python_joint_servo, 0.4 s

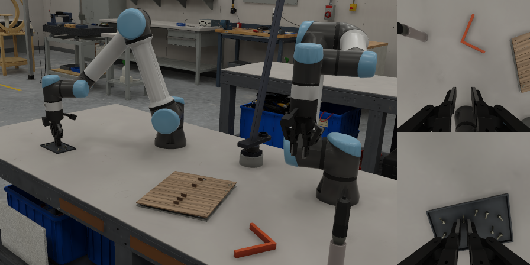R joints -53 20 118 135 92 141, 456 -747 29, -6 0 -100, 25 97 -1, 10. L joints -25 -25 120 96 90 -25, 399 432 271, 1 1 -100, 0 -100 -1, 28. Camera 1555 1042 698, -72 -62 -29, -66 75 3
right.servo_j([-0.932, 0.348, 2.054, 2.360, 1.605, 2.466])
right.gripper.move(0.010)
left.servo_j([-0.432, -0.434, 2.101, 1.671, 1.573, -0.433])
left.gripper.move(0.028)

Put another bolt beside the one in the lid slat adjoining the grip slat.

right.servo_j([-0.933, 0.350, 2.055, 2.364, 1.604, 2.466])
right.gripper.move(0.000)
